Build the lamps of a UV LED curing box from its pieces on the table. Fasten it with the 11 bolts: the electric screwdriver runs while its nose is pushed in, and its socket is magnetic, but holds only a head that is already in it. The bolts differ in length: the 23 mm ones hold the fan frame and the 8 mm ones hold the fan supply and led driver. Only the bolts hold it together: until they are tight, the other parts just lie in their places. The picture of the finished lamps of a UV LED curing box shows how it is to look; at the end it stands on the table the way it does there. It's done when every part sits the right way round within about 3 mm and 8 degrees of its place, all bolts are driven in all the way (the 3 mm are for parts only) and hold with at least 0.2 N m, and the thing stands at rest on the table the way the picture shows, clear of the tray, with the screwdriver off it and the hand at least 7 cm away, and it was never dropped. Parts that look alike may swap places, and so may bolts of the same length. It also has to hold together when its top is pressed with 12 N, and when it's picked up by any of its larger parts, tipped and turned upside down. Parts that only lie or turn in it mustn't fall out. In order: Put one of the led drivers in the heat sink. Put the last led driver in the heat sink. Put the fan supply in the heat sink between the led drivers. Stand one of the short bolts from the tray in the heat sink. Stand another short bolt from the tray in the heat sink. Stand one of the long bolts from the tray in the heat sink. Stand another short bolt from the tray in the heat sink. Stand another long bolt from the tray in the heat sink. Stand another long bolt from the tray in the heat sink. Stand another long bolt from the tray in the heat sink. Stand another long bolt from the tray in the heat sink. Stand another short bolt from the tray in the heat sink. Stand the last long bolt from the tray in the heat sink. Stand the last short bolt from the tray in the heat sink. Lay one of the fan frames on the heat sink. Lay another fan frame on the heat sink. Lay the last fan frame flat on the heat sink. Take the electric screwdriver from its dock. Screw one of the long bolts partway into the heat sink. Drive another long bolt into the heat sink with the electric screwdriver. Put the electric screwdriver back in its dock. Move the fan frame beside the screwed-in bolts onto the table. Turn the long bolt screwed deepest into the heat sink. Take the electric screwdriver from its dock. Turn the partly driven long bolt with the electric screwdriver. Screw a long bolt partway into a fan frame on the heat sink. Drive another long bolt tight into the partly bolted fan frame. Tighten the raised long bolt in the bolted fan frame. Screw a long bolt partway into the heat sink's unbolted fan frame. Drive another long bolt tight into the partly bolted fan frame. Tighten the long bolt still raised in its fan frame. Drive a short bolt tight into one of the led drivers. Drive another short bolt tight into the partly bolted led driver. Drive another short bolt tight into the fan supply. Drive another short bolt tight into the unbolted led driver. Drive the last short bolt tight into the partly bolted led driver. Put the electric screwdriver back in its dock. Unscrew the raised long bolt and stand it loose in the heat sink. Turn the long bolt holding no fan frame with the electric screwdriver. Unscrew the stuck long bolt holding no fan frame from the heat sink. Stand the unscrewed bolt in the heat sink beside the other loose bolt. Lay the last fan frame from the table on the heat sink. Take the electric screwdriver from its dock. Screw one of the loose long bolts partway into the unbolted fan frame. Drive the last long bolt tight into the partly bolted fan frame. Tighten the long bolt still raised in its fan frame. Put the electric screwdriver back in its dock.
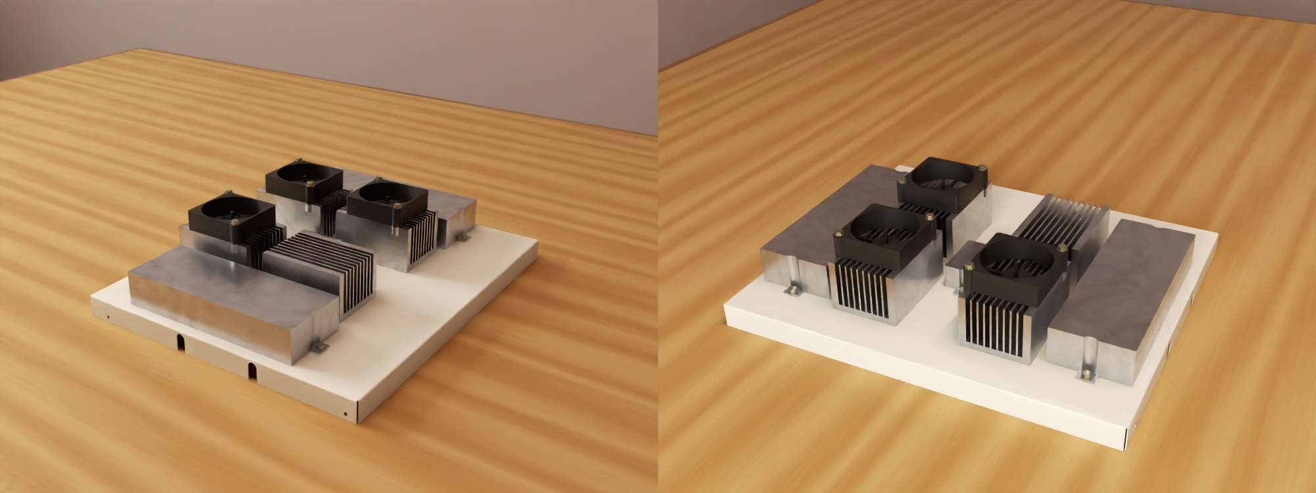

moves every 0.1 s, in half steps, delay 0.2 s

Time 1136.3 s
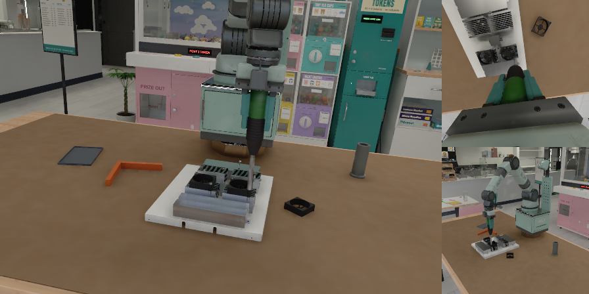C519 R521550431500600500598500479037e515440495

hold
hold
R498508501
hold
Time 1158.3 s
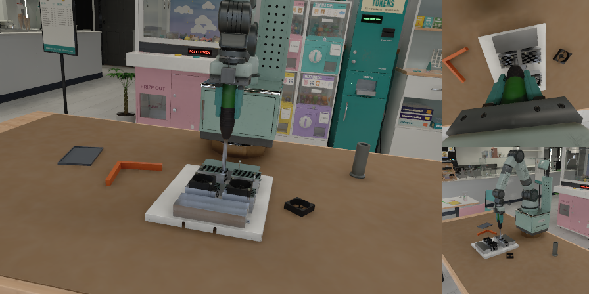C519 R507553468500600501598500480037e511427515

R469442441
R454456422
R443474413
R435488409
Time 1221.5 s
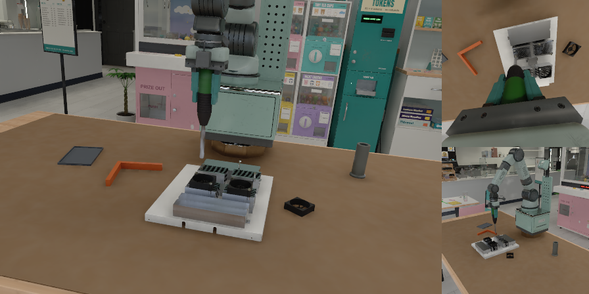C519 R492546467500600500598500479037e506426518

R502520499
R502518499
R500514500
R500510500
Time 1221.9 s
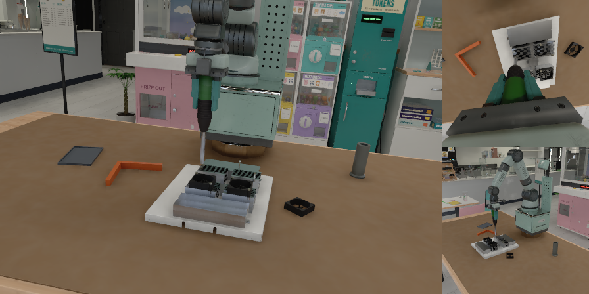C519 R492551467500600500598500479037e505428515

R500508500
R499506498
R499506498
R500508500
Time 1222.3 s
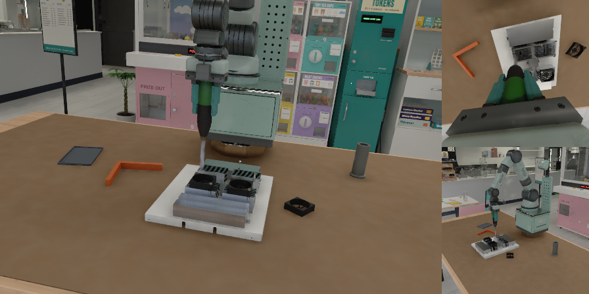C519 R492553467500600500598500479037e505428513

R500510500497500499500
R500512500
R500510500
R500510500
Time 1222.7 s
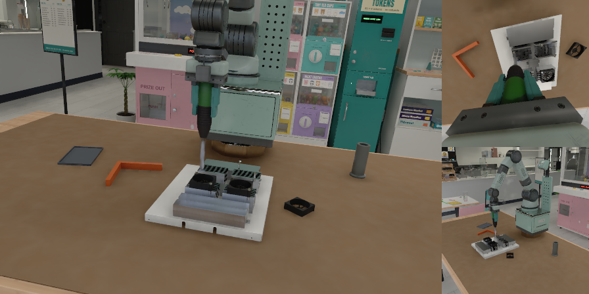C519 R492554467500600500598500479037e504429513

hold
hold
hold
hold
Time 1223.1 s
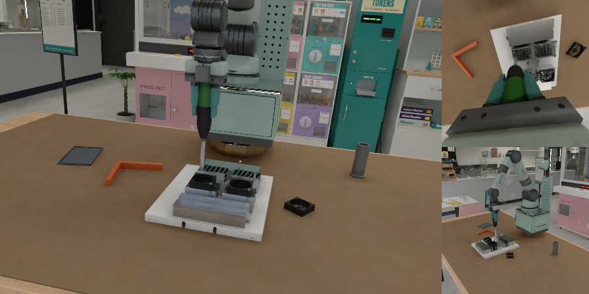C519 R492554467500600500598500479037e504429513

hold
hold
hold
hold
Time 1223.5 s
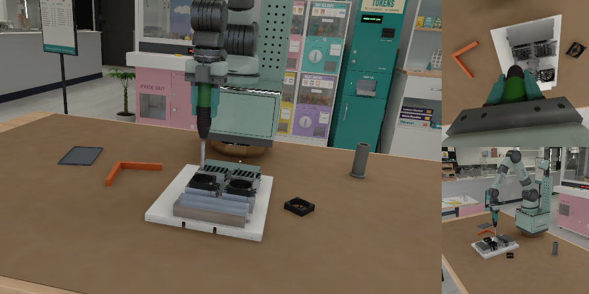C519 R492554467500600500598500479037e504429513

hold
R500506500
R500502500
R500496500
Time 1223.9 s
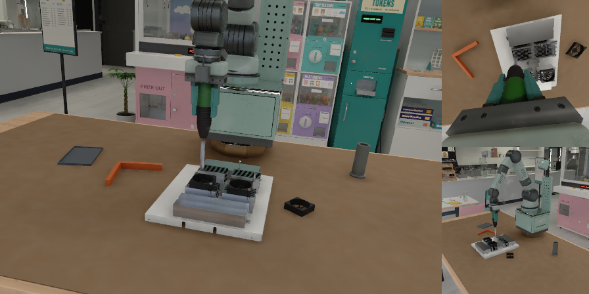C519 R492554467500600500598500479037e504429513

R502490499
R502492499500518500500
R500496500500546500500
R500496500500566500500
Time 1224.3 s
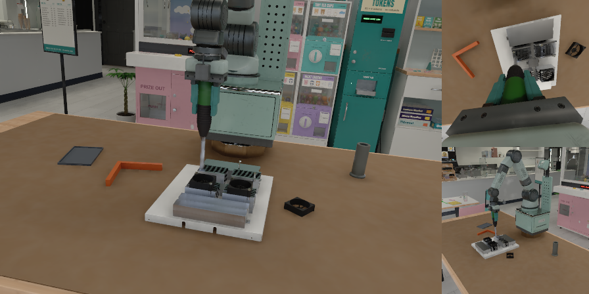C519 R492553467500600500598500478037e505428514

R500496500500570500500
R500500500500554500500
R501504502500528500500
R501506502
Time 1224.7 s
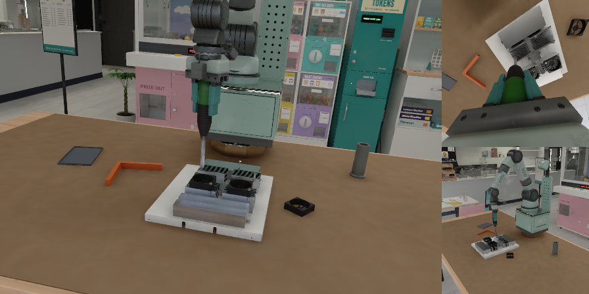C519 R492552467500600500579500438037e508428513

R500508500
R500510500
R500512500
R500512500
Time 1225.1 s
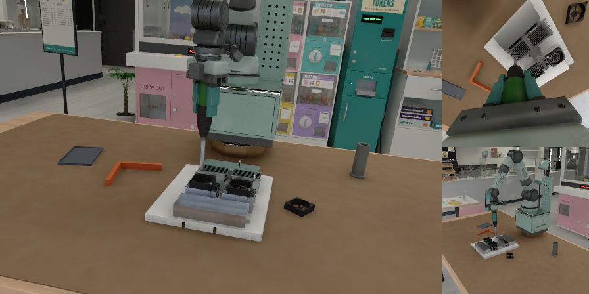C519 R492553467500600500574500433037e508429512

hold
hold
hold
hold
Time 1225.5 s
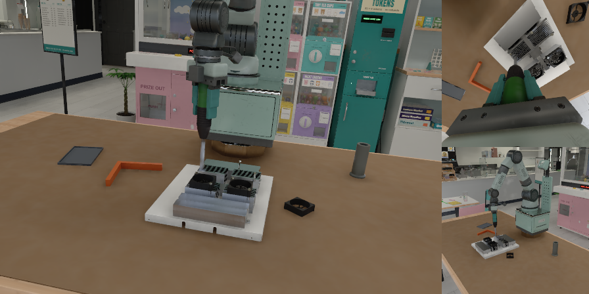C519 R492554467500600500574500433037e508429512

hold
hold
hold
hold
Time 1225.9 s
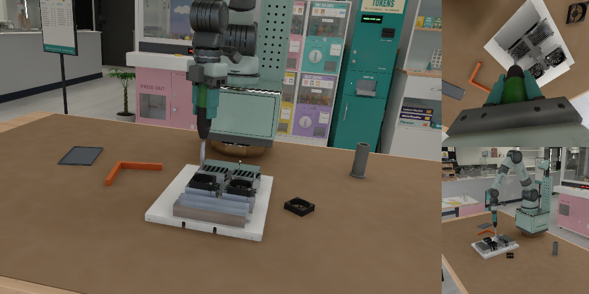C519 R492554467500600500574500433037e508429512

hold
hold
hold
hold
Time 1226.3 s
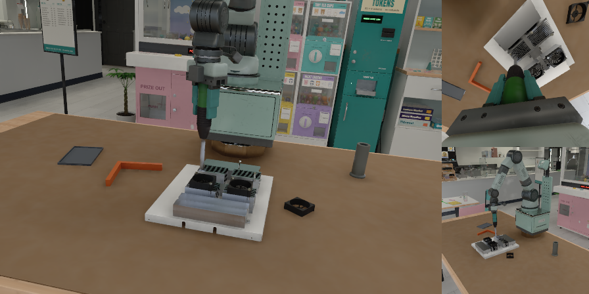C519 R492554467500600500574500433037e508429512

hold
R500496500
R501480502
R499468513498490501500
